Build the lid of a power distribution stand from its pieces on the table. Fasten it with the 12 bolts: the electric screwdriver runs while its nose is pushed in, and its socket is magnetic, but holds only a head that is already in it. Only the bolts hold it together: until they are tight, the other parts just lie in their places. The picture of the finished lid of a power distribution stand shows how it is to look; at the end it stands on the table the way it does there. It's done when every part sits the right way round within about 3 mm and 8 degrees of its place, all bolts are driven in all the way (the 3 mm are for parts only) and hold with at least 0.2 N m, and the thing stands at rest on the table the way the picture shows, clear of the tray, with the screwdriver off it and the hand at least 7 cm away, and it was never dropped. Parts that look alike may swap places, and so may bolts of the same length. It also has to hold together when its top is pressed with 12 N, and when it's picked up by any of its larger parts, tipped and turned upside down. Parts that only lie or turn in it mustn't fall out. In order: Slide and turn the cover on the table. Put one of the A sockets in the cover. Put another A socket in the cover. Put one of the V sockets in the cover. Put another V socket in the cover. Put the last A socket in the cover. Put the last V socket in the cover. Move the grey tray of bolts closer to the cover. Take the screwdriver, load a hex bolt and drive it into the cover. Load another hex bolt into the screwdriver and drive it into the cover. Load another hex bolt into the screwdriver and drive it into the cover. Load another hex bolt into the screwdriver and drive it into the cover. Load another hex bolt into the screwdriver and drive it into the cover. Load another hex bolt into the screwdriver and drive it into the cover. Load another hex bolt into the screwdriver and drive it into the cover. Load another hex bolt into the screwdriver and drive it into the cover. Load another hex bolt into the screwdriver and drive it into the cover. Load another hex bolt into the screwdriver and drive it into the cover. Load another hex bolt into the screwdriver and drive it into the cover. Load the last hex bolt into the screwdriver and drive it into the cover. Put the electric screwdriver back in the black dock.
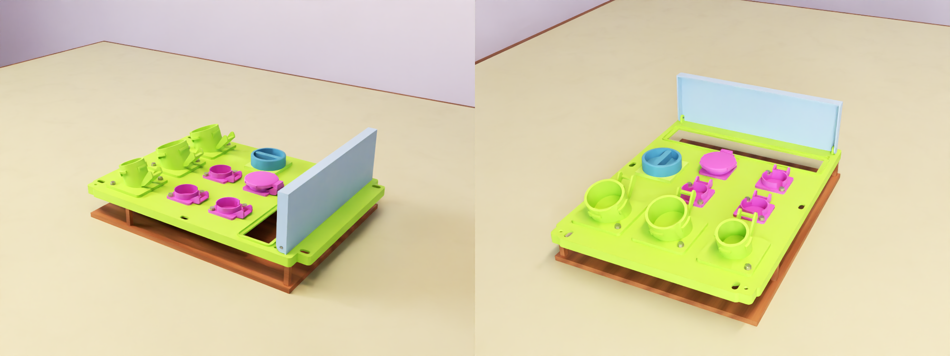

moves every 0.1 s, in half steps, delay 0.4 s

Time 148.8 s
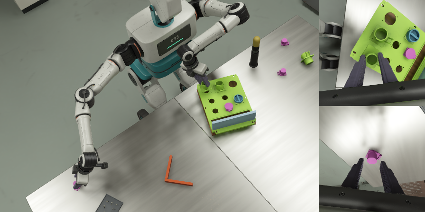C558 R343902400450587497502498400044e366838477 L505889517531595499576475440033e547811556

L502510499
L499506496
L494502492
L496502493495500503500
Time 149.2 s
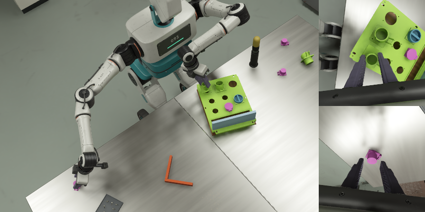C558 R343902400450587497502498400044e366838477 L505891517531595499576475440033e547812556

L500502500490500507500
L502502503485500510500e528494527
L502502503485500510500
L502502503487500509500
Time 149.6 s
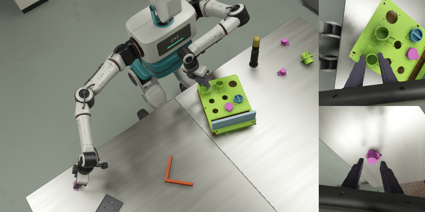C558 R343902400450587497502498400044e366838477 L505892517531595499576475440033e547813555

L502502503490500507500
L502504503492500506500
L501504504493500504500
L502504503493500504500
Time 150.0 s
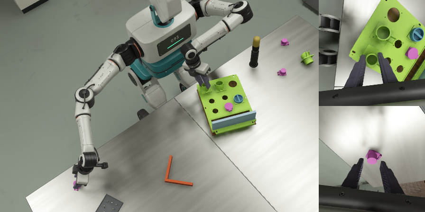C558 R343902400450587497502498400044e366838477 L505893517525596490578474442033e552812560

L502506503
L502508503499500503500
L502508503498500501500
L502508503498500501500
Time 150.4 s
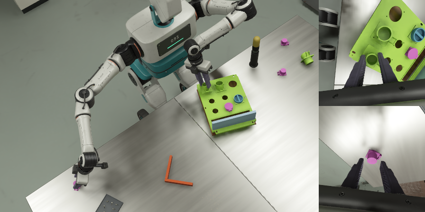C558 R343902400450587497502498400044e366838477 L505894518520596483579474444033e556813564

L502510503
L501510502
L501510502
L501512502
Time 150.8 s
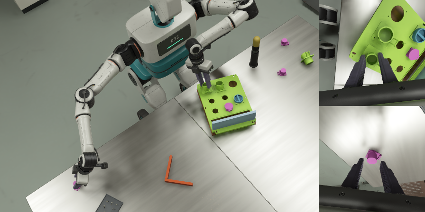C558 R343903400450587497502498400044e366838477 L506895518518596481579474445033e558814565

L502512503
L502510503
L502508503
hold
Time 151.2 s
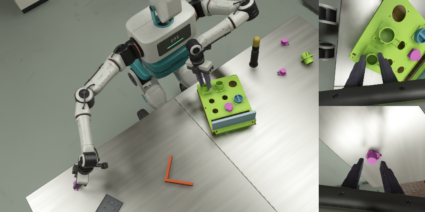C558 R343903400450587497502498400044e366838477 L506897518518596480579474445033e559815565

hold
L501502502
hold
hold
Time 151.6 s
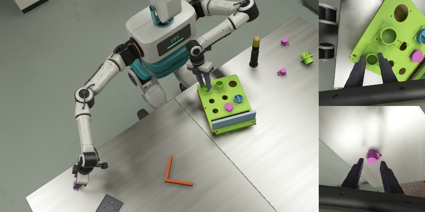C558 R343902400450587497502498400044e366838477 L506899519518596480579474445033e559816565

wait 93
L501502502500500500514
L501502502500500500509
hold
hold
L499498498
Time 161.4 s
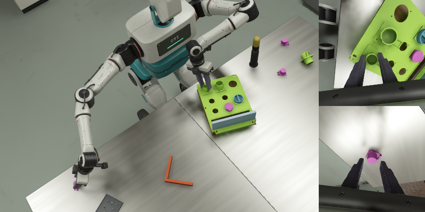C558 R343903400450587497502498400044e366838477 L506899519518596480579474445032e559816565

R494510499 L497482502
R487522499 L494464506
R483526499 L493454507
R483524497 L493456507
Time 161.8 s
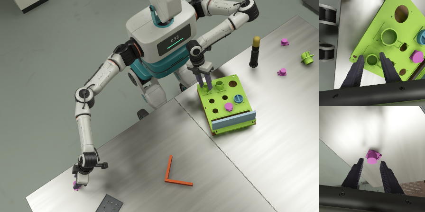C558 R343902400450587497502498400044e366838477 L506900519518596480579474445041e559816565

R489516498 L496472505
L498490501
hold
R500500500500500500472
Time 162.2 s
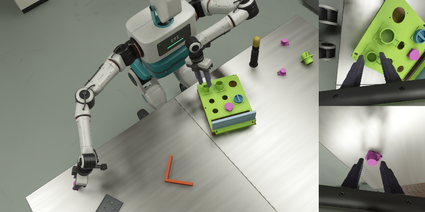C558 R341906400450587497502498400044e366840476 L505893520518596480579474445041e559813566

hold
hold
hold
hold
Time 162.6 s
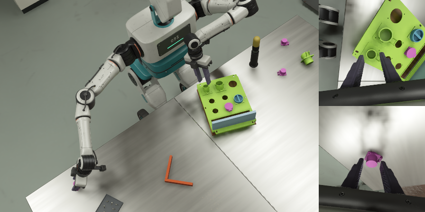C558 R339908400450587497502498400044e367840476 L504889521518596480579474445041e558811567

hold
hold
hold
hold
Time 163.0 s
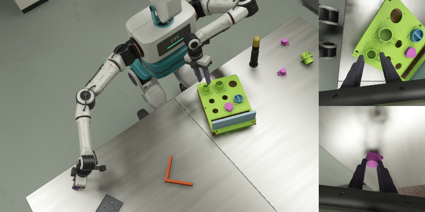C558 R339908400450587498502498400028e367840476 L505889521518596480579474445041e558811567

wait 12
R500494500 L499498498499498503507
R504478502 L496494486497490514500
R512460507502500496500 L491490472494480528500
R531452518505500489500 L486484457495468542500e537528526
R553454529508500480500 L482476445495460554500
R577468540510500472500 L481472438498458559500
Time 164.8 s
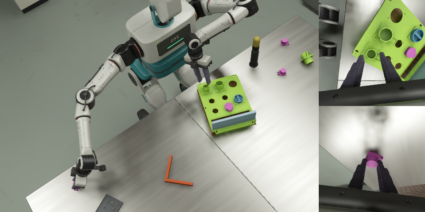C558 R339908400450587497502498400028e367840476 L504889520518596480580474445041e558811567

R596482546513498465500 L482470437502458561500
R599490551516498463500 L482470437507458560500
R600490553515498461500 L482466437510460561500
R600490553515498461500 L482464437512462562500
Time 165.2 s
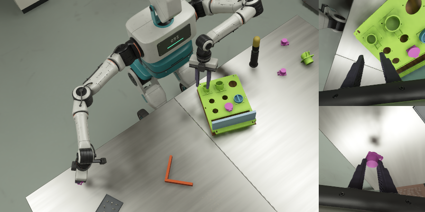C558 R348898405460592500502502400028e364837478 L501885510488597478595504470043e566817572

R601488550515498461500 L485464438517464561500
R603486549514500459500e491498508 L487462437522466562500
R604484551514498459500 L487462437525470563500e493552478
R601480550514498459500 L487462437527474562500
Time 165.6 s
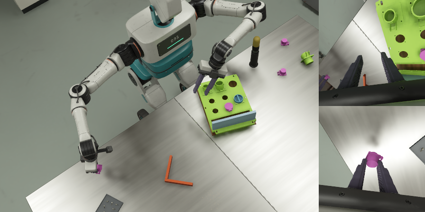C558 R370895416486599509506510401028e360838481 L496878496453584475587549501048e571829574

R601482550514498459500 L487464441527478559500
R603484549514498459500 L489474455523484545500
R603484549514500459500 L493482471516490530500
R601484550511500459500e484508513 L496488486508496516500
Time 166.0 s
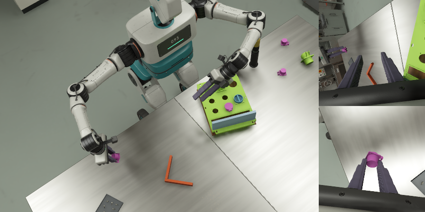C558 R393891426514597518512517402028e358838483 L493869482425560473552580532048e571841571

R603482549511500459500
R606478547512500461500
R603476546512500461500
R602476548511500459500
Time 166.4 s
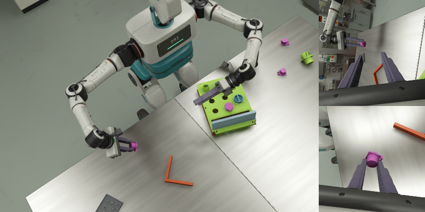C558 R412888436538589526518521404028e355841485 L491863474413540472524585548048e568849565

R602476548511500459500
R600476546511500459500
R599476547511502459500
R599476547509502460500
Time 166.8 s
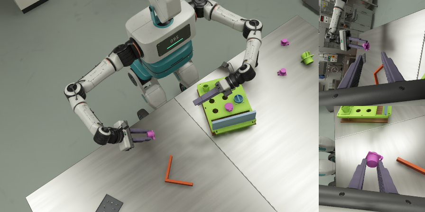C558 R436882448564569533526522406028e353843487 L491863473412539472522585549048e567849564

R599474547509502460500
R596474546509502460500
R588476542510502464500e520496479
R570482530508502473500
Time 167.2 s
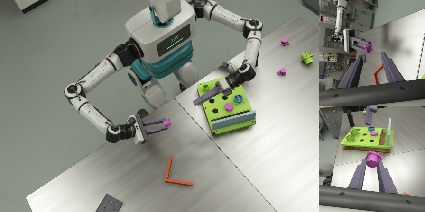C558 R455878457580547538532520407028e352845488 L491863473412539472522585549048e567849564

R549490520506502479500
R524496511
R508500502501502497500
hold
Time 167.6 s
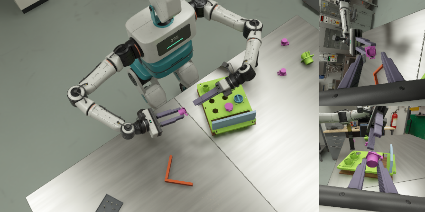C558 R477871468590518540537516409028e355845485 L491863473412539472522584549048e567849564

hold
hold
hold
hold
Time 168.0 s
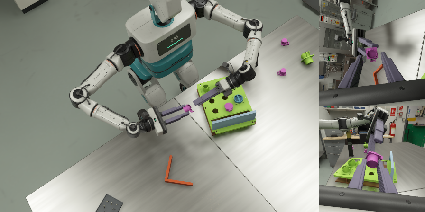C558 R481870470591511539537514408028e357846483 L491863473412539472522584549048e567849564

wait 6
L499506498
L489510495
L477514491
L472518490
L470520491
L473522492
L480520492
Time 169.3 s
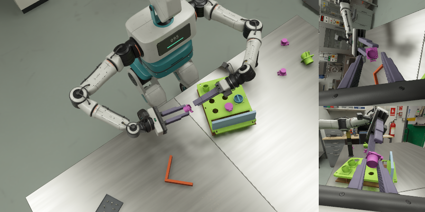C558 R481870470591511539537514408028e357845483 L490863473412539472522585549048e567849564

L512502499501500502500
L518500502
hold
hold
